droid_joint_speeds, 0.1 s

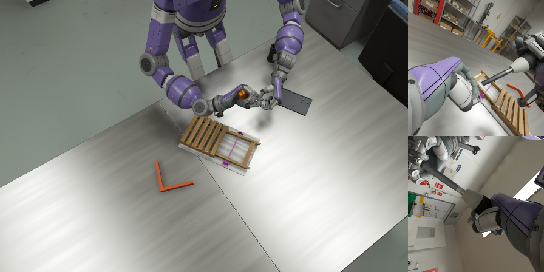R joints 27 32 -14 94 -20 47 -10, 531 -141 250, 93 31 19, -36 79 50, 0, tips 35 63 103, 20 36 70, 6 35 69, -9 32 63. L joints 46 28 -53 96 55 -22 56, 469 -78 104, -11 -90 -42, -99 10 7, 0, tips 18 -42 105, 19 -53 107, 6 -45 62, -10 -43 56. Torso joints 458. Base. Camera 899 -590 1100, -39 22 -89, 55 84 -3

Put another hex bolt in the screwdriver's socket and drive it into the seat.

[0.00, 0.00, 0.00, 0.00, 0.00, 0.00, 0.00, 1.00, 0.001, 0.024, -0.014, 0.000, 0.000, 0.000, 0.000, 0.000, 0.000, 0.000, 0.000, 0.000, 0.00, 0.00, 0.00, 0.00, 0.00, 0.00, 0.00, 1.00, 0.000, 0.000, 0.000, 0.000, 0.000, 0.000, 0.000, 0.000, 0.000, 0.000, 0.000, 0.000, 0.000, 0.000, 0.000, 0.00]
